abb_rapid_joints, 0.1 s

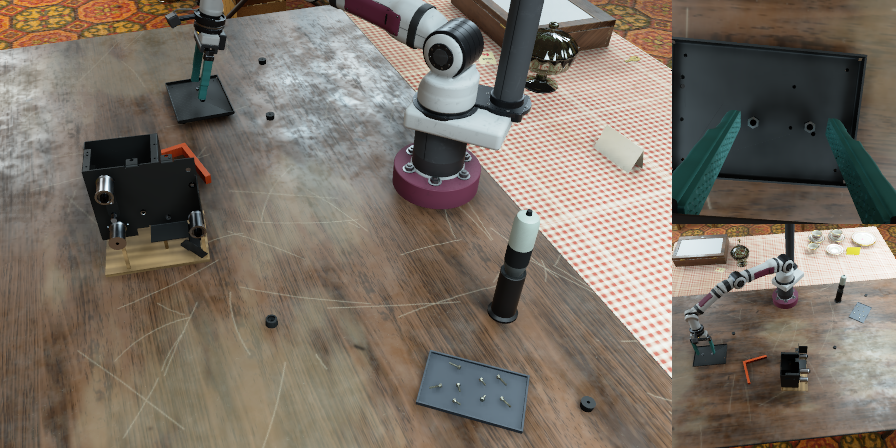R joints 102 75 35 -5 72 97, -71 -605 34, 19 -19 -96, -71 -70 0, 76. Camera 1024 250 795, -68 -31 -66, -42 91 1
MoveAbsJ [102.0,75.3,35.1,-4.9,72.3,96.9], vmax, fine, tool0;
g_MoveTo 76.0;

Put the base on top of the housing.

MoveAbsJ [101.9,76.0,35.1,-4.5,71.3,97.1], vmax, fine, tool0;
